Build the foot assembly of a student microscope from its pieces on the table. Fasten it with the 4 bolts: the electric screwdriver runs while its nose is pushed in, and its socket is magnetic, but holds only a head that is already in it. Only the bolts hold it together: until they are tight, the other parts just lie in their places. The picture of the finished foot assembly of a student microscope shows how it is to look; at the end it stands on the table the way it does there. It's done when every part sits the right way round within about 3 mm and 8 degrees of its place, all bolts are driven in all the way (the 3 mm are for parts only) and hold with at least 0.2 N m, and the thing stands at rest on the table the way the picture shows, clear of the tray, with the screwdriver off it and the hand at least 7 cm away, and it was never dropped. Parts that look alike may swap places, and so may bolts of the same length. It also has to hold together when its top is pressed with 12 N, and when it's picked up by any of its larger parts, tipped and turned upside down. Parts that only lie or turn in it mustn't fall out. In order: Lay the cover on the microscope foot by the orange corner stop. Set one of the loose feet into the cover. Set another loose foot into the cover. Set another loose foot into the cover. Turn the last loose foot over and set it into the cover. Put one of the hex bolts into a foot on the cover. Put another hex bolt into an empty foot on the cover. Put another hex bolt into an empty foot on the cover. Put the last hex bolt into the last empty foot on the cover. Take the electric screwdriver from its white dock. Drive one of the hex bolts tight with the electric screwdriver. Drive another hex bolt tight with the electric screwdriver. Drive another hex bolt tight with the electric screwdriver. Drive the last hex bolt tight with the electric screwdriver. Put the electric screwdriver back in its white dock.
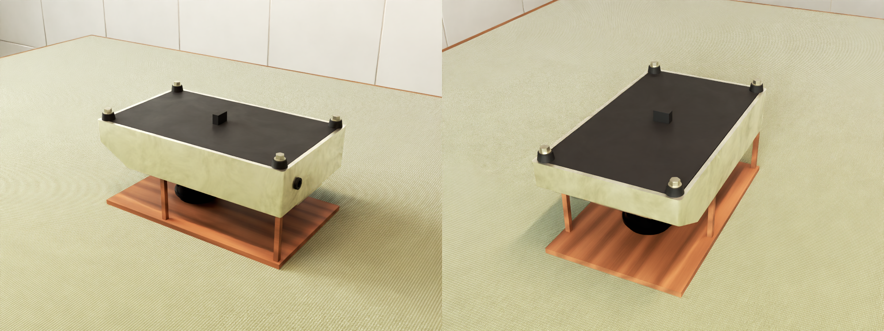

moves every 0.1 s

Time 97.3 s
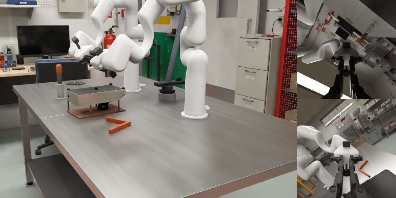C513 R435541644549500413429557460015e467469747 L438541638450500587429557459014e543469613

L500500502500500500494
hold
hold
L499500502500500500504
hold
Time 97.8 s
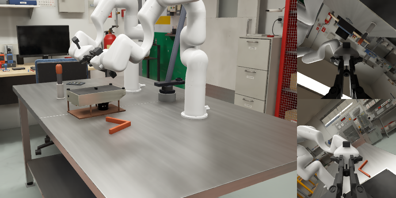C513 R435541644549500413429557460015e467469747 L438541638450500587429557459013e543469613

hold
hold
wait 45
R502499498500500500515
R502499498500500500510
L500500502
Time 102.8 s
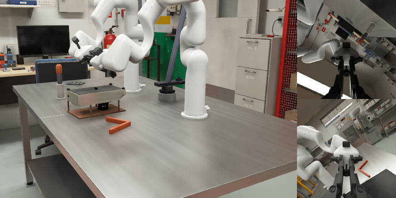C513 R435541644549500413429557460017e467469747 L438541638450500587429557459013e543469613

hold
hold
hold
R500500500
R498500505
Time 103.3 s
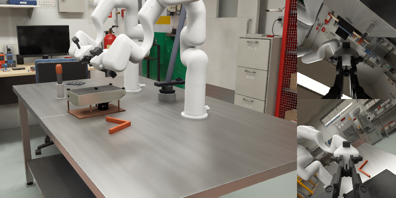C513 R435541644549500413429557460025e467469747 L438541638450500587429557459013e543469613

R492500513501502499495 L500500500
R482501524503505496500 L500501496498501500500
R473501532505509493500 L500503491496501499500
R470503537508512491500 L498507489490503498500
R470502538509513490500e499500552 L496511487485504497500
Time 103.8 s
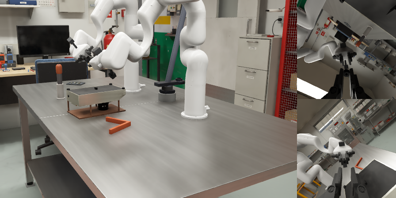C513 R424541658537503407431568475020e465468759 L438543635453509588428554456013e543469612

R468503541509514489500 L494512486482506496500
R471503540509513489500 L495513486481506495500
R471504541510513490500 L494512487481506496500
R471504541510513490500 L493512488481505496500
R472505542509514489500 L493513488481505496500
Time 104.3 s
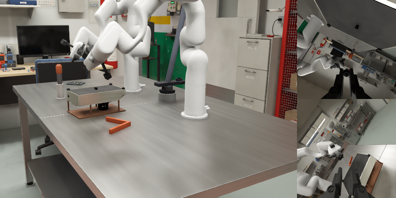C513 R408543680515514402443582503020e470471783 L435550629464541584427544447013e541469612

R473505543509514489500 L494513487480506496500
R474505542509513490500e523508521 L495513487480506496500
R474505542510513490500 L494513488481506496500
R475505543510513490500 L493513487481505496500
R476505543509514490500 L493513486481505495500
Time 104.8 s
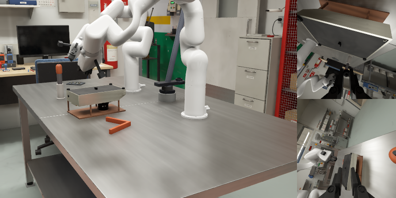C513 R395546703495529404463589528020e482474792 L432557621476569568424530442013e538470613

R476506544509514489500 L493512488481506496500
R478507545509513489500 L494513488480506496500
R478506547509513489500 L494514487480506496500
R480508547510514489500 L493512488480506496500
R480508545510513490500 L494513488481505496500
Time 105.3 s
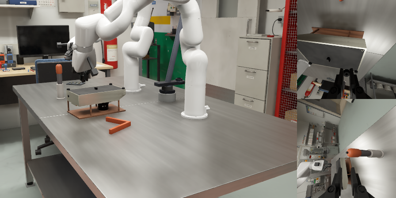C513 R384550726480546414490587549020e490474789 L428563615488590543419516443013e533472614

R480510548510514490500 L494513488481505496500
R482510547509513489500 L494513488481505496500
R482510548509514489500 L494515489481506496500
R483510548509514489500 L494515489480506496500
R485511548510514489500 L495515489482506496500
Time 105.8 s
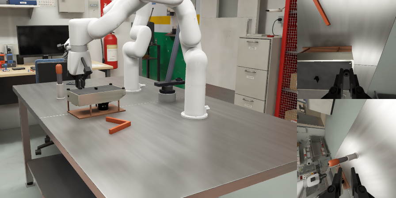C513 R375555751471564429520577560020e488471781 L425571609497599511415504448013e527474616

R486512547510513489500 L497514492486504497500
R487513546509513489500 L498513494491502498500
R487513548509514489500 L499511498495501499500
R488512548509514490500 L500506499
R489513548510514490500 L501503499
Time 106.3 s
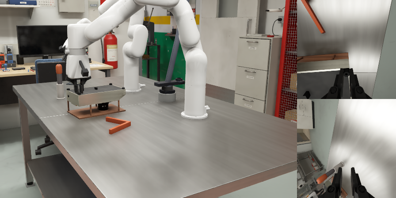C513 R368561776469579448549560563020e478468774 L424576607500600500413500450013e523476618

R490515550510514489500
R491516548509513489500
R493517548509514489500
R494518547510514489500
R494519547510514489500
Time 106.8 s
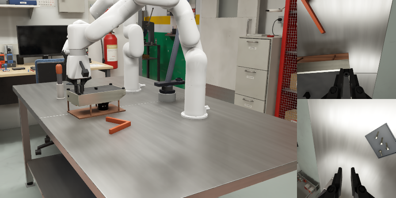C513 R364570801476592469574538556020e461469766 L425576607500600500413500450013e523476618

R495521546509513490500
R496524547509514490500e454516485
R498527545510514489500
R499529540510513489500
R500534538510514490500
